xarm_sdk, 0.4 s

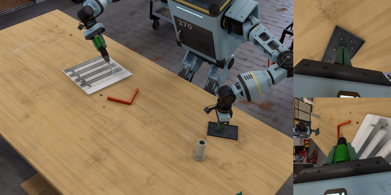R 502 -311 966, 13 74 -66, 51 -63 -59, 33. L 391 420 782, 0 0 -100, -71 -71 0, 2. Base. Camera 1605 1013 2036, -58 -51 -64, -68 73 3
right.set_servo_cartesian([501.7, -311.5, 966.0, -138.2, -27.2, 16.8])
right.set_gripper_position(253)
left.set_servo_cartesian([390.9, 420.1, 782.2, 179.8, 0.0, -45.0])
left.set_gripper_position(12)
base.move(0.0, 0.0, 0.0)

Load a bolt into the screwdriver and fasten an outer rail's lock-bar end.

right.set_servo_cartesian([501.2, -311.7, 967.5, -138.0, -27.3, 16.7])
right.set_gripper_position(1)
left.set_servo_cartesian([397.1, 388.2, 820.4, 178.7, -2.3, -48.0])
left.set_gripper_position(0)
base.move(0.1, 0.1, 0.0)
